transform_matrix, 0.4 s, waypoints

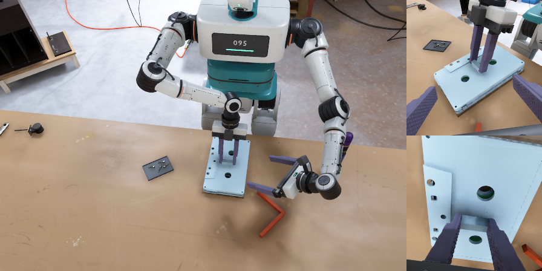R 413 -12 59, 36 -1 -93, 2 100 0, 43. L 507 123 155, -43 -73 -53, -86 51 0, 128. Base. Camera 1151 72 1210, -59 -14 -80, -16 99 -5
right matrix: -0.934 0.021 0.357 0.413 0.018 1.000 -0.012 -0.012 -0.357 -0.004 -0.934 0.059; gripper: 0.043
left matrix: -0.272 -0.862 -0.429 0.507 -0.453 0.507 -0.733 0.123 0.849 -0.005 -0.528 0.155; gripper: 0.128
base: 0.000 0.000 0.000

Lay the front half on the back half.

right matrix: -0.938 0.021 0.345 0.412 0.018 1.000 -0.011 -0.012 -0.345 -0.004 -0.938 0.054; gripper: 0.033
left matrix: -0.272 -0.862 -0.429 0.507 -0.453 0.507 -0.733 0.122 0.849 -0.005 -0.529 0.155
